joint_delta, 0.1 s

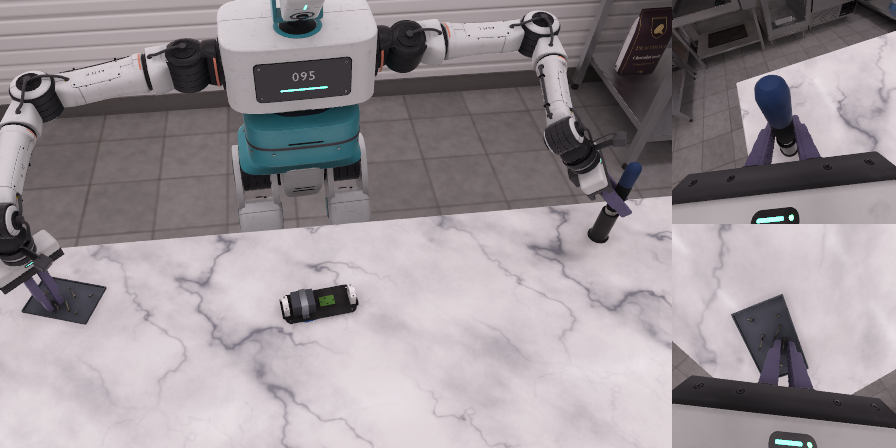R joints 78 84 -88 81 -89 81 -44, 392 -583 780, -1 1 -100, 65 -76 -1, 13. L joints 61 93 -70 106 43 -82 95, 395 680 872, 18 68 -71, 96 -27 -1, 31. Torso joints 276. Base. Camera 1164 -101 1821, -65 11 -76, 16 99 0

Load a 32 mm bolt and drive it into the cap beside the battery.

R496497498501495494505498 L500499500500500502501469 B500500500
